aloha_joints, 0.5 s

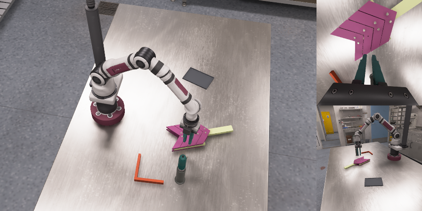R joints 16 42 93 -19 52 80, 423 -135 76, -1 -6 -100, 96 -27 1, 15. Camera 445 -1022 1514, -11 59 -80, 98 19 1
[0.273, 0.726, 1.627, -0.330, 0.912, 1.397, 0.19]

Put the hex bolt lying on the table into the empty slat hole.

[0.275, 0.887, 1.507, -0.532, 0.885, 1.495, 0.19]
